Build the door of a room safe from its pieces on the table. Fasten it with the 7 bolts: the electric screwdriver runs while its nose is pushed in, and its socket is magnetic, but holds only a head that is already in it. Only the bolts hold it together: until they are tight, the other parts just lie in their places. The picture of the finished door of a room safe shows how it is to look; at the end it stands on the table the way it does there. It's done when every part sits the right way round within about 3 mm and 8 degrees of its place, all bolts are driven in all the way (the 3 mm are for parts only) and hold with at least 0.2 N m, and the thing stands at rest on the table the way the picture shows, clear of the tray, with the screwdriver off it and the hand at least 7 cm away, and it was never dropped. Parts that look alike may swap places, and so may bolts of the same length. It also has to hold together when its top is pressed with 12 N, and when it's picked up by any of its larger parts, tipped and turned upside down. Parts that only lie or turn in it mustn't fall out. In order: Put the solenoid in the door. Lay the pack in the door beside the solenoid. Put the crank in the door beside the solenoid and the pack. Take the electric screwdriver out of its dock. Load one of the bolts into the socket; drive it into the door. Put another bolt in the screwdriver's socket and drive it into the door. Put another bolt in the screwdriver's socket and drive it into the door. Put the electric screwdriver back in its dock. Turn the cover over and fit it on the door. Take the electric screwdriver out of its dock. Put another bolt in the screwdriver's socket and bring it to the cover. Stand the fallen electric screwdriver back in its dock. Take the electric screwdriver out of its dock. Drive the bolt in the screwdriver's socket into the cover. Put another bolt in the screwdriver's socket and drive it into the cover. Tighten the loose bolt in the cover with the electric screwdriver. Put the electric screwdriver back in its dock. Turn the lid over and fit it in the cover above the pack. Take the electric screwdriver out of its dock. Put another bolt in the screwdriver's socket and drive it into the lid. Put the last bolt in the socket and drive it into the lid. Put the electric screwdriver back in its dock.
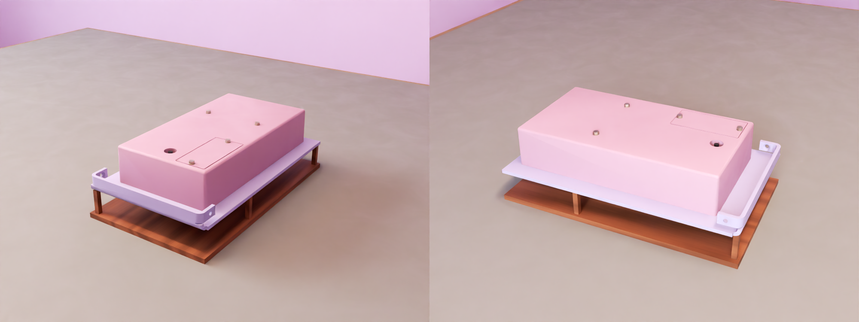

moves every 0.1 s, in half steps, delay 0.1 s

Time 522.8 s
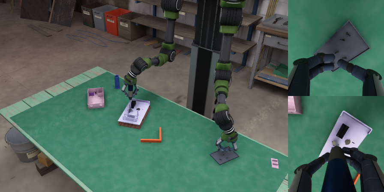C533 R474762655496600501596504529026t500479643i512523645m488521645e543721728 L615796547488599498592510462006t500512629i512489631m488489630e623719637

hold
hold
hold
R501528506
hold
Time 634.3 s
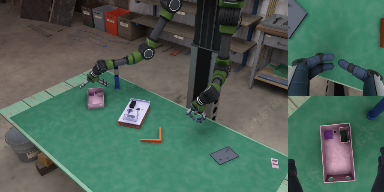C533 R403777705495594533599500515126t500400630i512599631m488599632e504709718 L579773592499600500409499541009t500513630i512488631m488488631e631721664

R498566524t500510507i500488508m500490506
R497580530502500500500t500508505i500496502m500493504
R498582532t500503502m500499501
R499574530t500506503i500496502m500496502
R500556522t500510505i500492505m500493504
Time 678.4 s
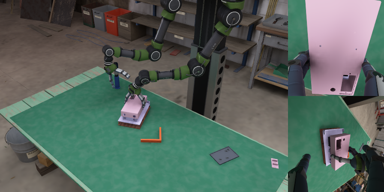C533 R456752684558576471576437486126t500425646i512574646m488574646e518716724 L481778651500600498405501530118t500571647i512436648m488436648e583710654

L490490510482500485500m500521503
L490488510481500482500
L492492511482500485500
L494496509488500490500t500480505
L497500506493500493500
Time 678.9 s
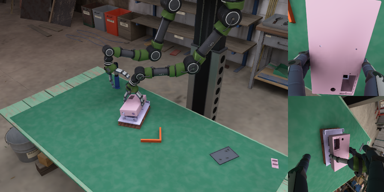C533 R456752684558576471576437486126t500425646i512574646m488574646e518716724 L479777653511598485406515529118t500571646i512436648m488436648e575706657

L498500498
L499498494
L502498490
L502500490504500499500
L504504491511498498500
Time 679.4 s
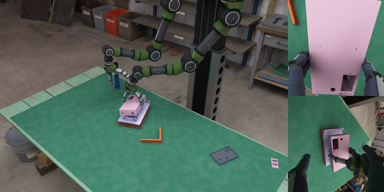C533 R456752684558576471576437486126t500425646i512574646m488574646e518716724 L479778652513598484406517529118t500571646i512436648m488436648e573704657

L503506492515498497500
L501508492515496497500
L503506494513498496500
L505504495
L509502495
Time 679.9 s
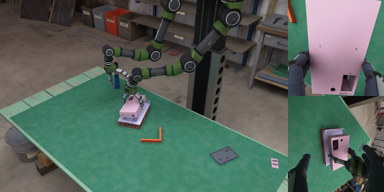C533 R456752684558576471576437486126t500425646i512574646m488574646e518716724 L479779650516598493406517529118t500571646i512436648m488436648e571703654

L511498498
L511500498503500505500
L513504496504500513500
L513508496507500519500
L513508496506500523500
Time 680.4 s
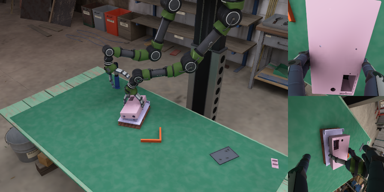C533 R456752684558576471576436486126t500425646i512574646m488574646e518716724 L480780650513599495406514530118t500571646i512436648m488436648e576706654

L513510498506500521500
L512512500507500519500
L510512502505500517500
L506512503
L501512504
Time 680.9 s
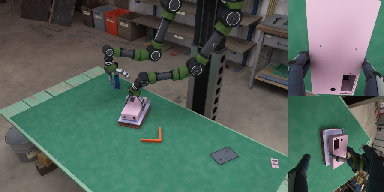C533 R456752684558576471576436486126t500425646i512574646m488574646e518716724 L482783650499600499405499530118t500571646i512436648m488436648e584711653

L499512504
L498512502
L500512502
L500510502
L502510500
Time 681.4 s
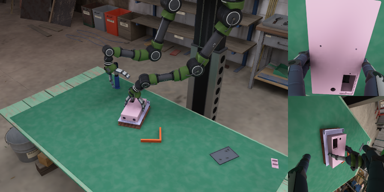C533 R456752684558576471576437486126t500425646i512574646m488574646e518716724 L481786650498600499405498530118t500571646i512436648m488436648e583710653

L502508500
L502508500
L502506500
L502504500
hold
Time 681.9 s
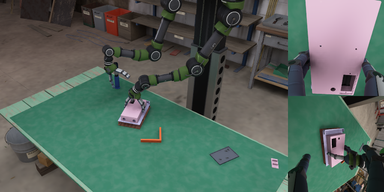C533 R456752684558576471576437486126t500425646i512574646m488574646e518716724 L481788650498600499405498530118t500571646i512436648m488436648e582709653

hold
hold
hold
hold
hold
hold
hold
hold
hold
hold
Li500519502
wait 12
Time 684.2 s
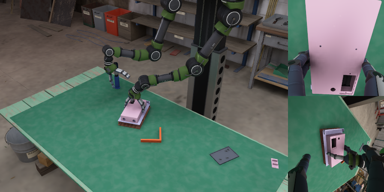C533 R456752684558576471576437486126t500425646i512574646m488574646e518716724 L481788650498600499405498530118t500571646i512436648m488436648e582709653

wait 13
L504496501
L506494501
Lt500476505m500517502
L504500501t500476504m500516501
L502504500i500516502m500516501
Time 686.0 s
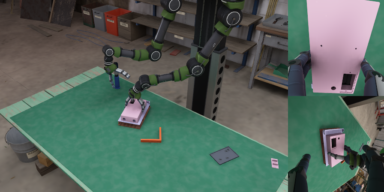C533 R456752684558576471576437486126t500425646i512574646m488574646e518716724 L481787650497600500405498530111t500567648i512439648m488439648e583710653

Li500518501
L504508501t500478503m500518501
Lt500477503
Lt500477503
Lt500478503i500519502m500519502
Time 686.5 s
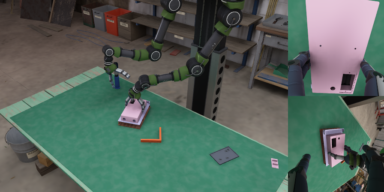C533 R456752684558576471576437486126t500425646i512574646m488574646e518716724 L481787650498600499405498530110t500565647i512439647m488439647e582710653

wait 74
R502498502t500502500i500497500m500497500 Lt500482503i500516502m500516502
R500486514503506505500t500511500i500489500m500489500 Lt500493502i500507501m500507501
R496470532509514508500t500512500i500488500m500488500 Lt500501500i500499500m500499500
R491448559518526515500t500511500i500489500m500489500 Lt500501500i500498500m500498500
R487430583523534518500t500511500i500489500m500489500 Lt500502501i500497501m500497501
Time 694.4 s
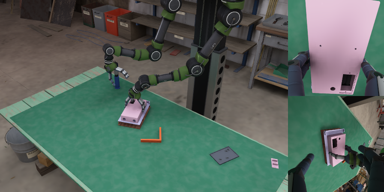C533 R455749688554579471577440479106t500437646i512561647m488561647e519716725 L481788651498600499405498530115t500568646i512436647m488436647e583710653

R486422603528540523500t500511500i500488500m500488500 Lt500509498i500490500m500490500
R485422617530544524500t500511500i500488500m500489500 Lt500519491i500481494m500481494
R486430625532546524500t500510500i500488500m500488500 Lt500519489
R485440631534548526500t500511500i500489500m500489500 Lt500509495
R482458637534548526500t500509500i500495500m500495500 L502478498t500501500
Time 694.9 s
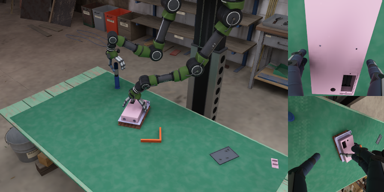C533 R451735710532591475574460447072t500454646i512543647m488543647e521718729 L481788651498600499405498530126t500588638i512418642m488418642e583710653

R479474642534548526500t500504500i500496500m500496500 L507456497t500497502
R478492644534546524500i500498500m500498500 L527436483
R478506644534546524500t500505499i500494499m500494499 L556430461
R483520631533542522500t500510498i500491499m500491499 L586442438500498500500
R486532611529538521500t500501500i500501500m500501500 L605458421
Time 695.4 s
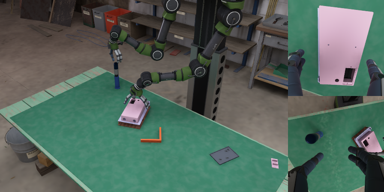C533 R445734738510599489557485419056t500463645i512536646m488536646e525719733 L487778646497600499405498530126t500585640i512417641m488416641e591714653

R489534583523530518500i500503501m500503501 L617478413500498498500
R493530562518522513500 L620490410
R495520540513514508500t500498500i500502500 L622500410500498498500
L621502412
L621504414500498498500
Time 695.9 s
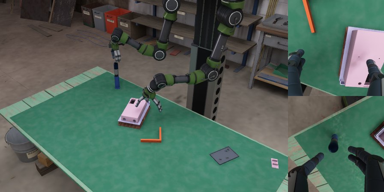C533 R443739751500600500545500411061t500460646i512539647m488539647e529720734 L510776629498600500404498529126t500585640i512417641m488416641e610720652

L621502412
L621500414500498498500
L621500414
L621502414
L622504410498498498500
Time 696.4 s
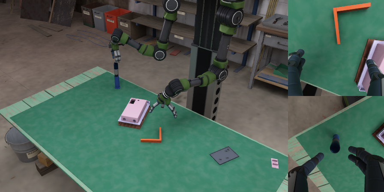C533 R443739751500600500545500411062t500460646i512539647m488539647e529720734 L533776612498600501404498528126t500585640i512417641m488416641e623721655

L622504410
L622504410
L620504410500498498500
L620506408
L622506408
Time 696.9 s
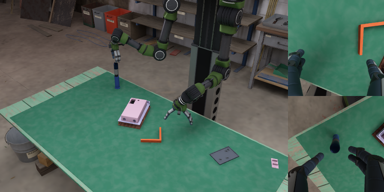C533 R443739751500600500545500411062t500460646i512539647m488539647e529720734 L556777594498600501404498526126t500585640i512417641m488416641e628721657

L624506410498498498500
L624506410
L622504410498498498500
L620504410500498498500
L619506411500498498500
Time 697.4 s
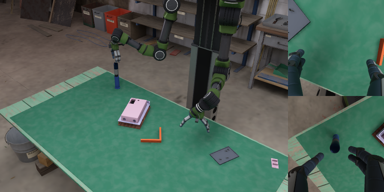C533 R443739751500600500545500411062t500460646i512539647m488539647e529720734 L579778577498600501403498525126t500585640i512417641m488416641e626721653

L617504413
L617502413498498498500
L615498413
L615496413500498498500
L608498418500498498500
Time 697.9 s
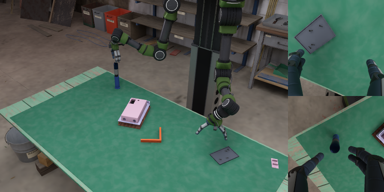C533 R443739751500600500545500411062t500460646i512539647m488539647e529720734 L602778560498600500403498524126t500585640i512417641m488416641e627720641

L596502428
L575504444
R502500502 L556502461
L535500476
hold
